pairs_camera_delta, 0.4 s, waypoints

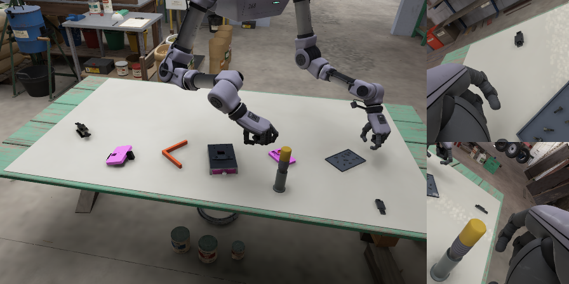R 161 11 1045, 16 83 53, 95 2 -31, 22, tips 15 20 109, 23 72 110, 5 44 74, -11 40 66, -27 38 60. L 652 15 1297, -9 82 56, -27 -56 78, 22, tips 16 -21 108, 23 -72 110, 5 -43 74, -11 -40 66, -27 -38 60. Base. Camera 827, 1 -82 -58

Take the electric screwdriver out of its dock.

R: position x=+0 y=+0 z=+0 grip=-1 thumb thumb_x=+0 thumb_y=+0 thumb_z=+0 index index_x=-1 index_y=+0 index_z=+0 middle middle_x=+0 middle_y=+0 middle_z=+0 ring ring_x=+0 ring_y=+1 ring_z=-1 little little_x=+0 little_y=+0 little_z=+0 | L: position x=+0 y=+0 z=+0 grip=+1 thumb thumb_x=+0 thumb_y=+0 thumb_z=+0 index index_x=+0 index_y=+0 index_z=+0 middle middle_x=+0 middle_y=+0 middle_z=+0 ring ring_x=+0 ring_y=+0 ring_z=+0 little little_x=+0 little_y=+0 little_z=+0 | base forward=+28 left=+48 turn_left=+0.0
